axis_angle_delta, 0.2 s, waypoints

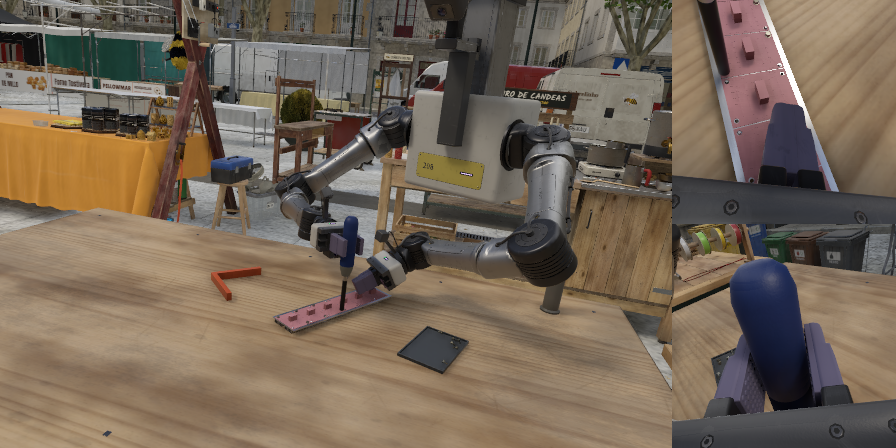R 511 42 169, 26 96 2, 96 -26 1, 32. L 429 10 45, 79 -38 -48, -43 -90 0, 0. Base. Camera 1240 689 501, -69 -66 -28, -71 70 9

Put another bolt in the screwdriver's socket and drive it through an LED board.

right position: -0.2 0.1 -0.3; gripper: 0.0
left position: -0.1 0.1 -0.4; rotation: 0.48 0.88 -0.05 0.5
base: 0.0 0.0 0.0
